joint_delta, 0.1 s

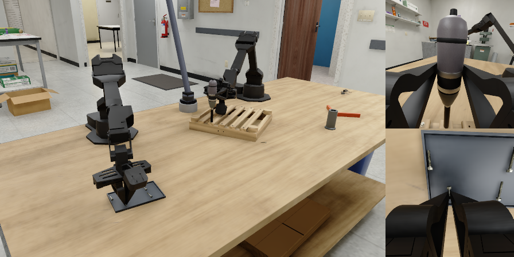R joints -22 41 67 0 72 -16, 550 -666 15, 0 -1 -100, 9 100 -1, 2. L joints 67 32 98 2 -44 -2, 314 -121 173, 41 -91 7, -91 -41 0, 35. Camera 1199 -961 512, -71 59 -37, 64 77 0

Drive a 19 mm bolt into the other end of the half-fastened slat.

R500500500500500500498 L500500500500500500490
